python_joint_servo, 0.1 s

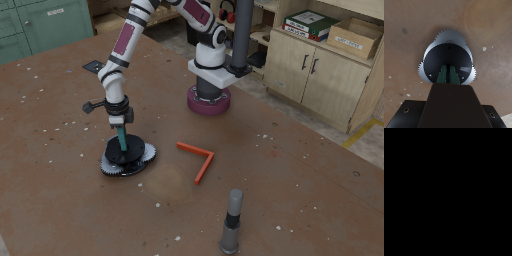R joints -7 40 101 -12 47 -145, 413 52 64, 0 0 -100, 63 77 0, 8. Camera 737 746 758, -50 -57 -65, -75 66 0
arm.servo_j([-0.126, 0.689, 1.755, -0.215, 0.814, -2.539])
arm.gripper.move(0.008)

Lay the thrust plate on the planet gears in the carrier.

arm.servo_j([-0.128, 0.696, 1.759, -0.211, 0.801, -2.533])
arm.gripper.move(0.000)
